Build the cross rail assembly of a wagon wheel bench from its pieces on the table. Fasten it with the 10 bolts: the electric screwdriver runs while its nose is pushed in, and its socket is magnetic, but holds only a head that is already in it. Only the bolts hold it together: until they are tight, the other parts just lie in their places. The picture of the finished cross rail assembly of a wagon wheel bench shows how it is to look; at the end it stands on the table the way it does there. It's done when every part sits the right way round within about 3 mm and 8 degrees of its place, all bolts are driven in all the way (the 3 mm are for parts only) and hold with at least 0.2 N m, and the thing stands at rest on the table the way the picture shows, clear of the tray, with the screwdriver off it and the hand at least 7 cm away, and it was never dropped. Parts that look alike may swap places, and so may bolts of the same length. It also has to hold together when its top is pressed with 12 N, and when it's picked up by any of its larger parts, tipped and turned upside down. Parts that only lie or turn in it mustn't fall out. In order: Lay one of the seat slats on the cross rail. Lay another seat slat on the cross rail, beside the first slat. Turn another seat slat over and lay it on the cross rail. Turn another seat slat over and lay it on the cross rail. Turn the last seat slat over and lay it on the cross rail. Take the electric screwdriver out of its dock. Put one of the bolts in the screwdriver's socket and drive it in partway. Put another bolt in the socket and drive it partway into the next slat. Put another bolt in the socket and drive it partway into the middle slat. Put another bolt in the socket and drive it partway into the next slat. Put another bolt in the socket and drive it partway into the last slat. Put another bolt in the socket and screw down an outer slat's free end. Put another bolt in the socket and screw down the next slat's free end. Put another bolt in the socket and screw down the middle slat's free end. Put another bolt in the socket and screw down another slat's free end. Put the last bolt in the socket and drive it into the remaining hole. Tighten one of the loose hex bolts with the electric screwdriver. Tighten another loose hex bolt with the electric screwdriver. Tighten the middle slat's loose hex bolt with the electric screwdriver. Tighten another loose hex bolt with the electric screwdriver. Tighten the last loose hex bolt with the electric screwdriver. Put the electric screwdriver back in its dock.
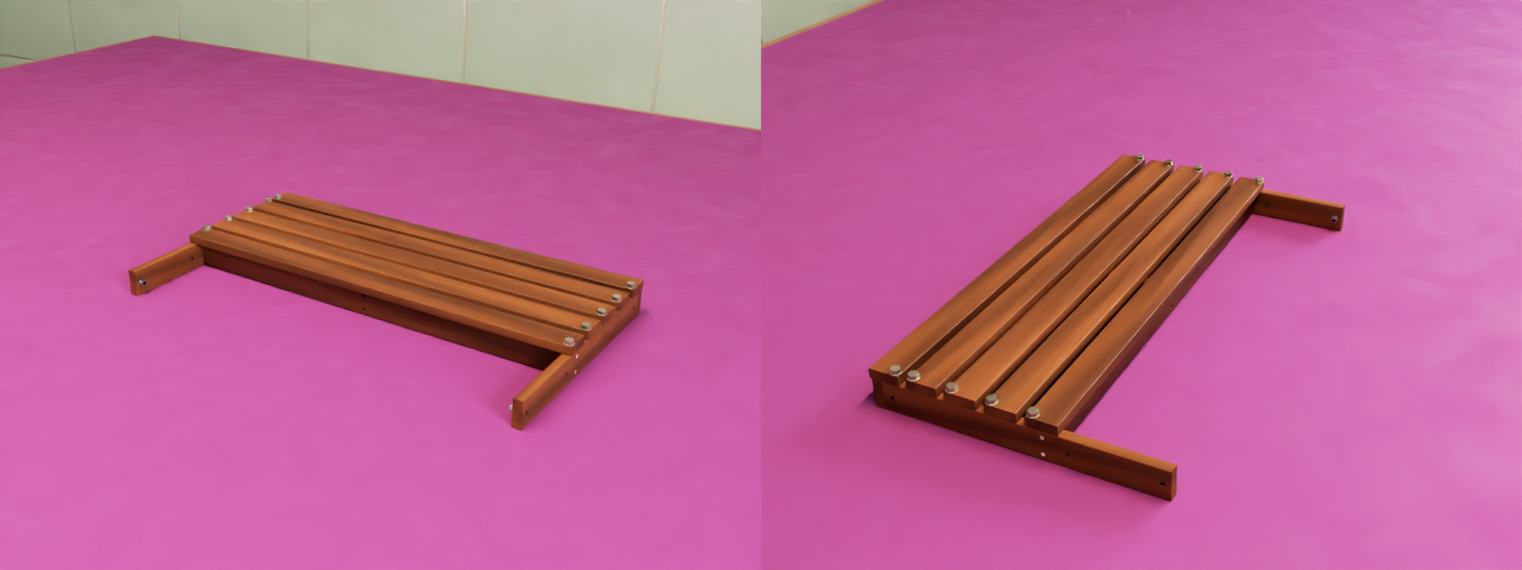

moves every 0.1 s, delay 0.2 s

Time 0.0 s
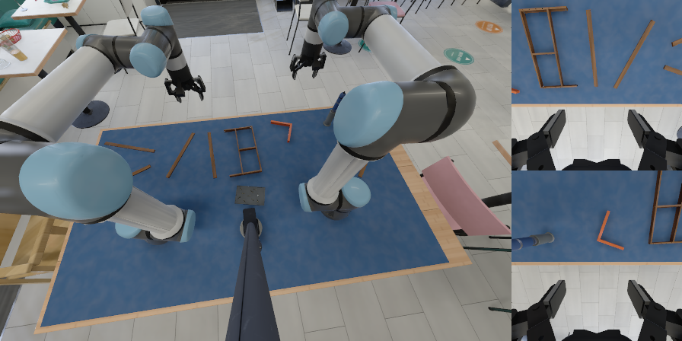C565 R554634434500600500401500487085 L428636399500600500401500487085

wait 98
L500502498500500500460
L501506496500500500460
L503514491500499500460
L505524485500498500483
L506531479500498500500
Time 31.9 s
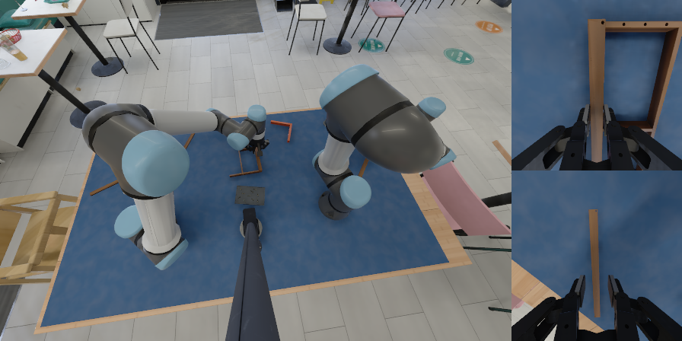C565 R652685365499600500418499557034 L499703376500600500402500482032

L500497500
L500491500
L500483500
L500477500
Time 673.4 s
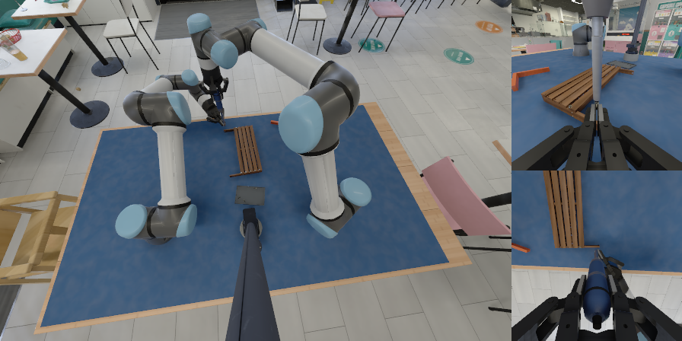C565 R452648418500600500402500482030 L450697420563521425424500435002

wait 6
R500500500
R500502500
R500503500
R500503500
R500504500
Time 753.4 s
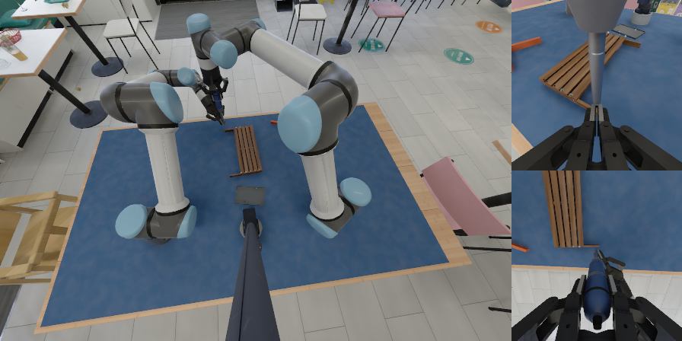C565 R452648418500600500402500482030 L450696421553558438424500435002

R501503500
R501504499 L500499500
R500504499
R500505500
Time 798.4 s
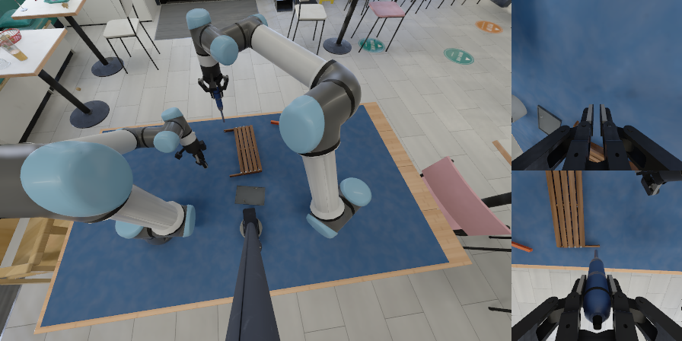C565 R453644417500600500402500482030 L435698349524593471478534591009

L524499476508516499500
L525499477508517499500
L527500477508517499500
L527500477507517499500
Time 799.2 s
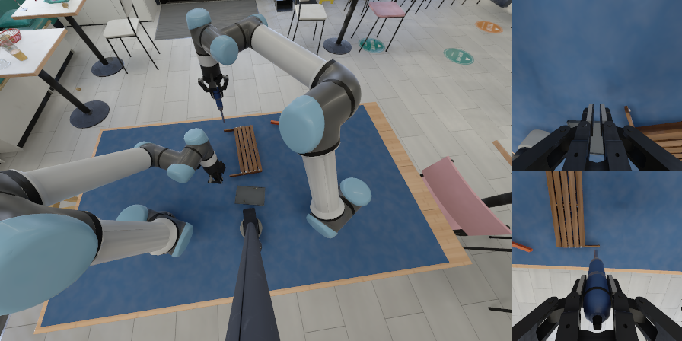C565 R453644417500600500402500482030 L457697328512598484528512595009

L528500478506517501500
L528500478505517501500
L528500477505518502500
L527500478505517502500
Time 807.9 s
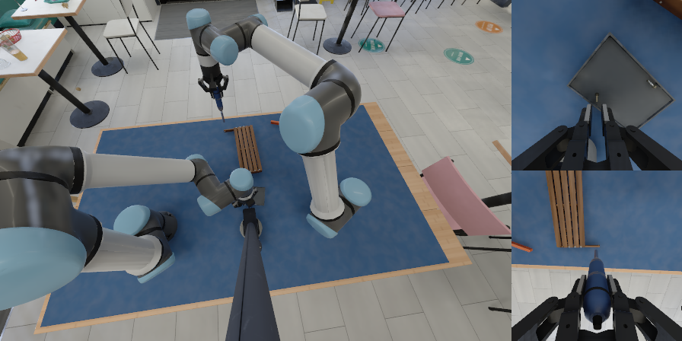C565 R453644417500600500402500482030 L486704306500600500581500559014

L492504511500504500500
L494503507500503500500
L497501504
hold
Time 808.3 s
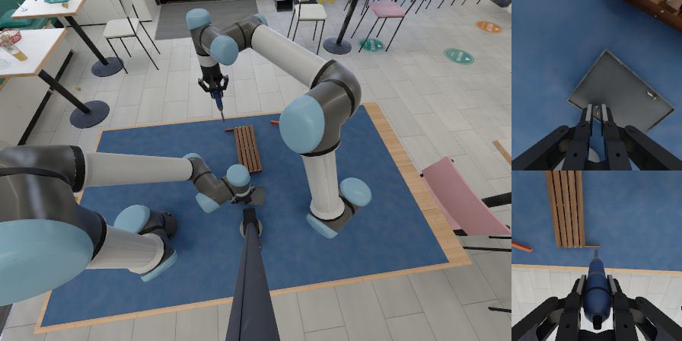C565 R453644417500600500402500482030 L483705310500600500584500555011

hold
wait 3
L500501500
L500503500
L500504500
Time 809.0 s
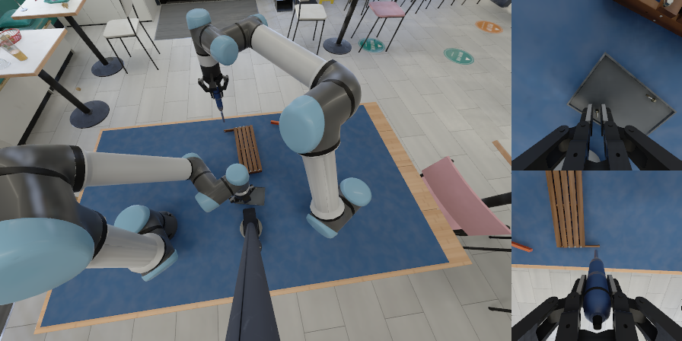C565 R453644417500600500402500482030 L482706310500600500584500554011

L500504500
L500504500
L500504500
L500503500
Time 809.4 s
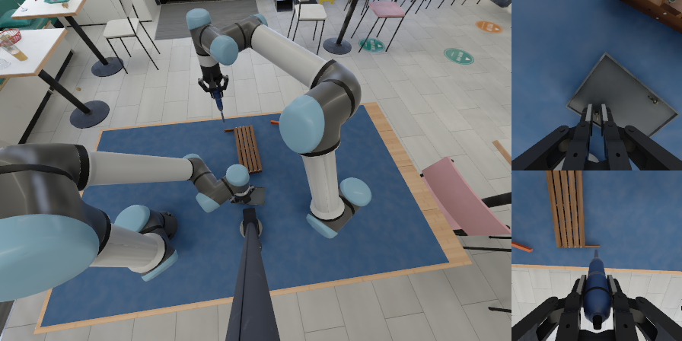C565 R453644417500600500402500482030 L482707310500600500584500554011

L500500500
hold
hold
hold
hold
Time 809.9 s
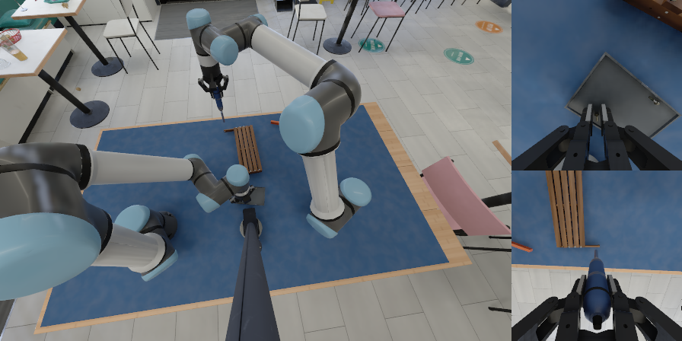C565 R453644417500600500402500482030 L482707310500600500584500554011

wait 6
L500500500500500500496
hold
hold
hold
hold
hold
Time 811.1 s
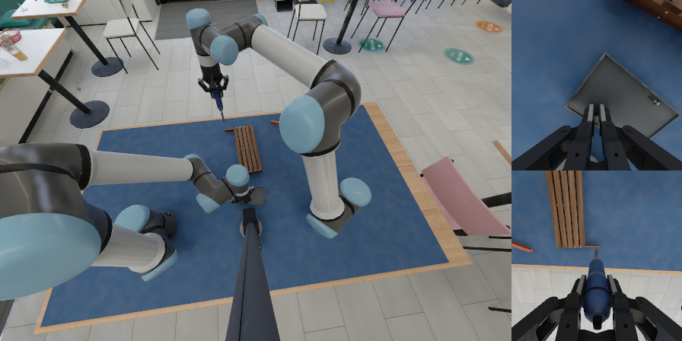C565 R453644417500600500402500482030 L482707310500600500584500554006

L500500500500500500496
L500500500500500500497
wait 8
L501500503
L502499507
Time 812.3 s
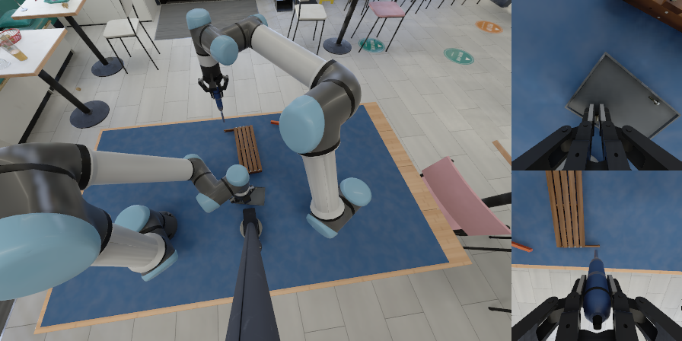C565 R453644417500600500402500482030 L483707310500600500584500554006

L503499509
L503500509
L502501507
hold
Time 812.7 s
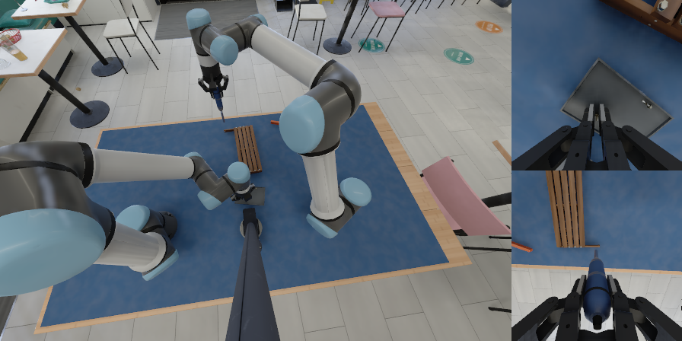C565 R453644417500600500402500482030 L484707314500600500584500554006

hold
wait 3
L500500500500500500505
hold
hold
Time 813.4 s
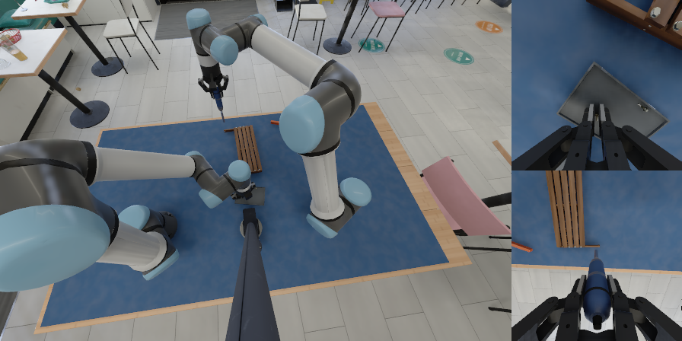C565 R453644417500600500402500482030 L484707315500600500584500554006

hold
hold
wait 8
L500499500500500500503
L501496499500500500503
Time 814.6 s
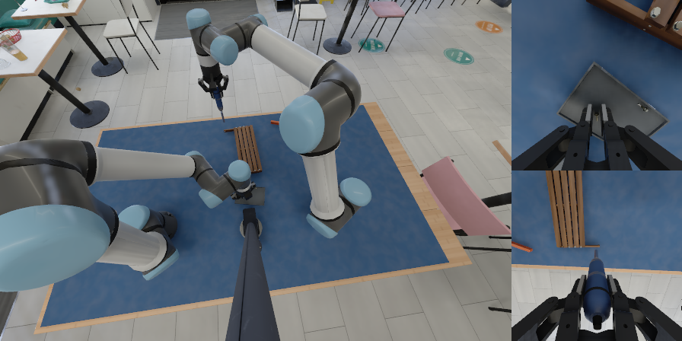C565 R453644417500600500402500482030 L484707315500600500584500554011

L502491497500500500497
L505488492
L509488486
L509494487
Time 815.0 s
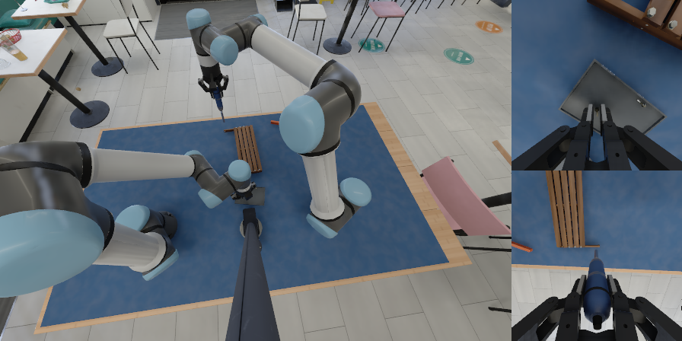C565 R453644417500600500402500482030 L485704313500600500584500554009

L506501492
L502504496500499500500
hold
L500501500
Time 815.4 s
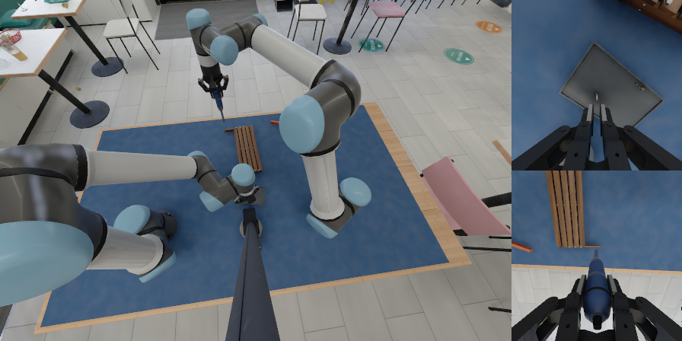C565 R453644417500600500402500482030 L488703309500600501584500555009

hold
hold
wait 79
L500502501499498499500
L499504503498496499500
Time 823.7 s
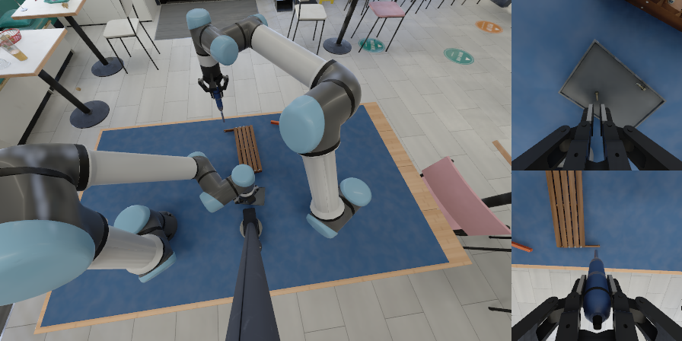C565 R453644417500600500402500482030 L488704309500600501583500555009

L498505504497494498500
L498505504497494498500
L498504502498495499500
L499503501
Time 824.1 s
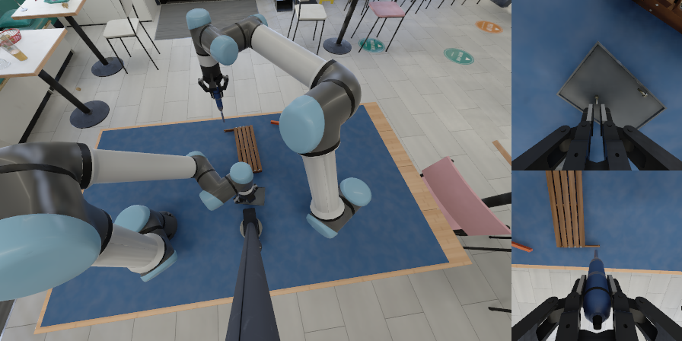C565 R453644417500600500402500482030 L487706310502600497579500561009

L500503501
L500503501
L500504500
hold
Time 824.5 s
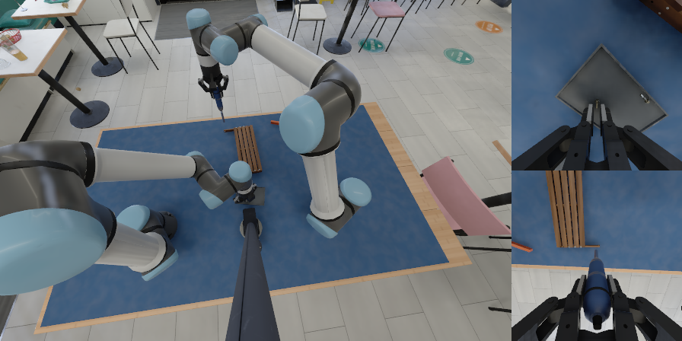C565 R453644417500600500402500482030 L487707311503600496578500563009

hold
hold
hold
hold
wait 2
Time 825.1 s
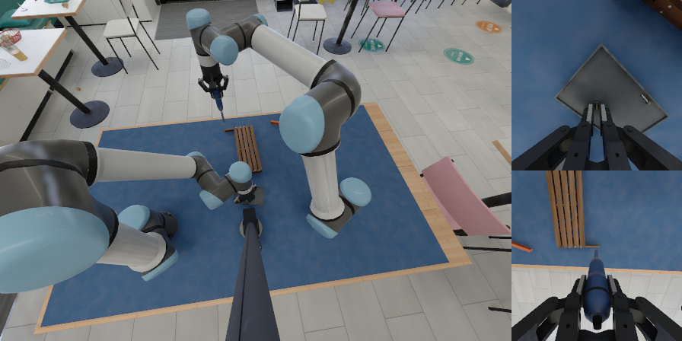C565 R453644417500600500402500482030 L487707311503600496578500563009

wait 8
L500501500500499500491
hold
hold
hold
hold
hold
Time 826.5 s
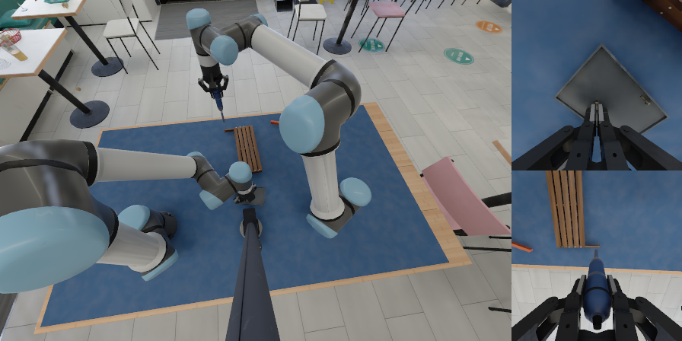C565 R453644417500600500402500482030 L487707311503600497577500564002

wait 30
L499498500
L499492500
L496485501499498499500
L491479502498495499500
L485480505496492498500
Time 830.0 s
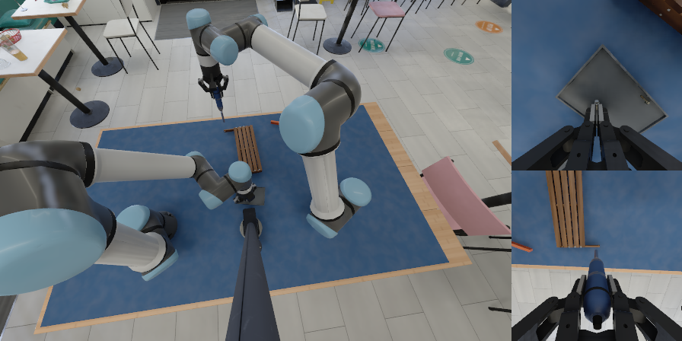C565 R453644417500600500402500482030 L486705311503600496577500564002

L478487508495488498500
L472492510493484498500
L471497510493483498500
L471499510493483498500
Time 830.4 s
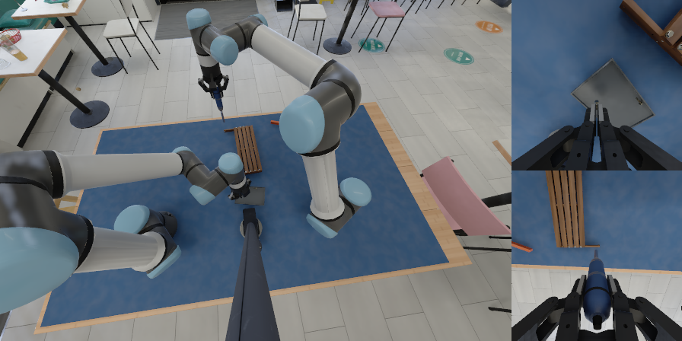C565 R453644417500600500402500482030 L479698313508599491566501575002

L471500511493484499500
L471500511492484499500
L471500510492484500500
L471500510492484500500
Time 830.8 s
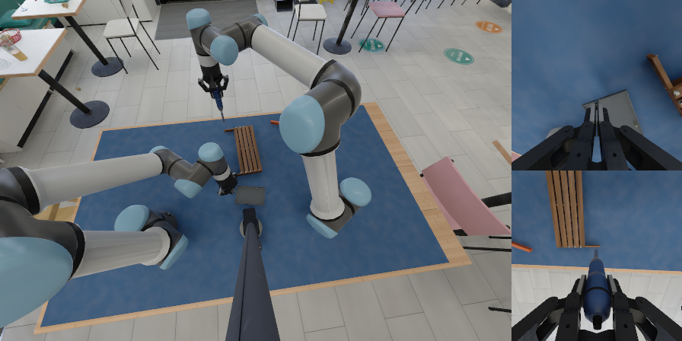C565 R453644417500600500402500482030 L466697318515597483546509589002

L471500512492484500500
L472500513491484501500
L474500512490484501500
L475500514490484501500
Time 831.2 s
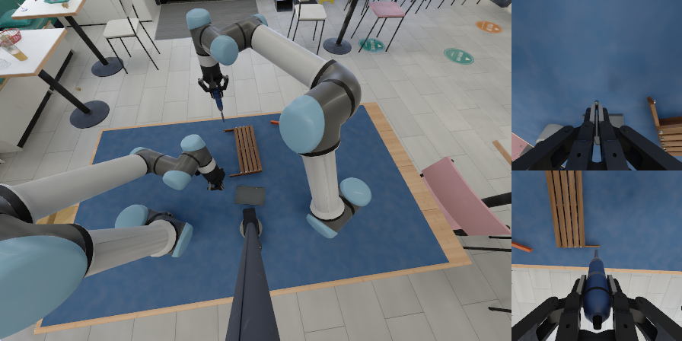C565 R453644417500600500402500482030 L453697323522594475523520595002

L476499515490485502500
L477499516490486502500
L477499518490485502500
L478500519489485502500
